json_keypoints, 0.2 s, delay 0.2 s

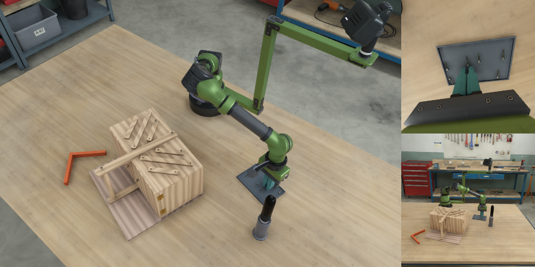R 198 420 776, 0 0 -100, -19 -98 0, 6. Camera 813 622 1745, -50 -41 -76, -63 77 0
{"arm": {"points": [198.2, 420.2, 896.2, 200.9, 432.7, 776.1, 196.0, 407.2, 776.2]}}

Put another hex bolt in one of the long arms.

{"arm": {"points": [191.1, 399.5, 923.2, 211.7, 403.8, 804.7, 206.1, 384.6, 804.7]}}
